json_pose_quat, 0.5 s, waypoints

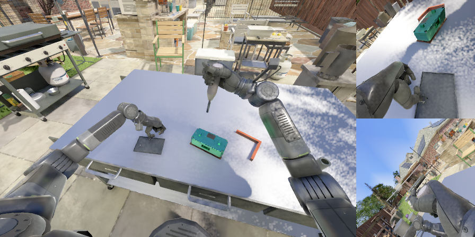R 535 56 393, -42 90 11, 90 40 17, 0, tips 37 65 102, 19 34 73, 5 32 73, -9 28 70, -21 27 69. L 505 250 22, -11 -2 -99, -66 75 5, 8, tips 17 -30 106, 18 -64 108, 7 -44 74, -10 -40 66, -21 -39 60. Base. Head 14 41. Camera 106 22 598, 68 18 -71, 24 -97 -1
{"right": {"position": [0.535, 0.056, 0.393], "rotation": [0.591, -0.309, -0.593, -0.451], "gripper": 0.000, "thumb": [0.037, 0.065, 0.102], "index": [0.019, 0.034, 0.073], "middle": [0.005, 0.032, 0.073], "ring": [-0.009, 0.028, 0.070], "little": [-0.021, 0.027, 0.069]}, "left": {"position": [0.505, 0.250, 0.022], "rotation": [0.055, 0.356, -0.933, -0.008], "gripper": 0.008, "thumb": [0.017, -0.030, 0.106], "index": [0.018, -0.064, 0.108], "middle": [0.007, -0.044, 0.074], "ring": [-0.010, -0.040, 0.066], "little": [-0.021, -0.039, 0.060]}, "base": [0.000, 0.000, 0.000], "head": [0.243, 0.723]}

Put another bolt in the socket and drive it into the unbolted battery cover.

{"right": {"position": [0.568, 0.055, 0.439], "rotation": [0.608, -0.363, -0.566, -0.423], "thumb": [0.034, 0.073, 0.097], "index": [0.020, 0.045, 0.054], "middle": [0.005, 0.042, 0.054], "ring": [-0.010, 0.042, 0.050], "little": [-0.022, 0.039, 0.048]}, "left": {"position": [0.493, 0.280, 0.021], "rotation": [0.014, 0.318, -0.947, -0.043], "index": [0.017, -0.064, 0.108], "middle": [0.007, -0.044, 0.075], "little": [-0.022, -0.040, 0.059]}, "head": [0.240, 0.724]}
